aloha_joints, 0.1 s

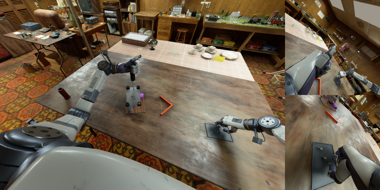R joints 54 58 -77 71 116 -51 -73, 549 -354 14, 0 0 -100, 40 92 0, 7, tips 18 32 106, 18 63 108, 6 44 74, -10 41 66, -21 39 60. L joints 26 34 -1 85 115 -72 19, 564 220 309, -26 -96 -5, -96 26 -5, 0, tips 65 -95 79, 22 -35 62, 5 -31 64, -11 -30 63, -28 -41 73. Torso joints 703. Base. Head 22 49. Camera 121 28 651, 60 24 -76, 37 -93 0
[0.457, 0.596, -0.025, 1.478, 2.014, -1.251, 0.324, 0.00, 0.065, -0.095, 0.079, 0.022, -0.035, 0.062, 0.005, -0.031, 0.064, -0.011, -0.030, 0.063, -0.028, -0.041, 0.073, 0.949, 1.018, -1.337, 1.248, 2.026, -0.888, -1.281, 0.07, 0.018, 0.032, 0.106, 0.018, 0.063, 0.108, 0.006, 0.044, 0.074, -0.010, 0.041, 0.066, -0.021, 0.039, 0.060, 0.703, 0.000, 0.000, 0.000, 0.384, 0.862]

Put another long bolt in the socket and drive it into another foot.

[0.454, 0.590, -0.024, 1.464, 2.018, -1.256, 0.315, 0.00, 0.064, -0.096, 0.080, 0.022, -0.039, 0.059, 0.005, -0.036, 0.057, -0.012, -0.034, 0.058, -0.028, -0.041, 0.071, 0.934, 1.006, -1.335, 1.235, 2.026, -0.878, -1.291, 0.07, 0.018, 0.032, 0.106, 0.018, 0.063, 0.108, 0.006, 0.043, 0.074, -0.010, 0.041, 0.066, -0.021, 0.039, 0.059, 0.703, 0.000, 0.000, 0.000, 0.382, 0.862]
